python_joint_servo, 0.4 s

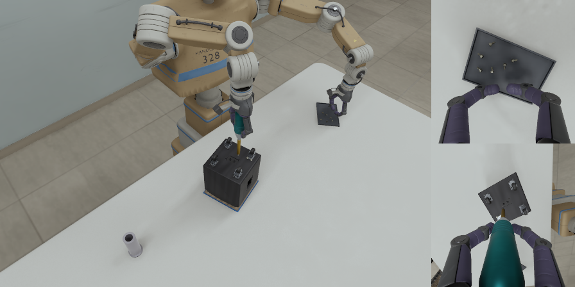R joints 139 19 -128 89 -70 44 -11, 423 -228 327, 0 2 -100, -97 25 0, 25, tips 0 -22 146, 0 20 146. L joints 83 37 -109 57 -67 14 85, 446 386 18, -6 -11 -99, -89 45 0, 10, tips 0 14 130, 0 -13 130. Torso joints 490. Base. Camera 875 -719 1038, -49 43 -76, 67 74 -2
right.servo_j([2.419, 0.324, -2.228, 1.561, -1.224, 0.776, -0.199])
right.gripper.move(0.025)
right.move_thumb(0.000, -0.022, 0.146)
right.move_index(0.000, 0.020, 0.146)
left.servo_j([1.451, 0.648, -1.898, 0.987, -1.167, 0.245, 1.486])
left.gripper.move(0.010)
left.move_thumb(0.000, 0.014, 0.130)
left.move_index(0.000, -0.013, 0.130)
torso.move(0.490)
base.move(0.000, 0.000, 0.000)

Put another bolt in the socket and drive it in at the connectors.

right.servo_j([2.378, 0.348, -2.215, 1.601, -1.199, 0.716, -0.164])
right.gripper.move(0.011)
right.move_thumb(0.000, 0.005, 0.134)
right.move_index(0.000, -0.017, 0.125)
left.servo_j([1.451, 0.650, -1.897, 0.990, -1.167, 0.243, 1.487])
left.gripper.move(0.011)
left.move_index(0.000, -0.014, 0.130)
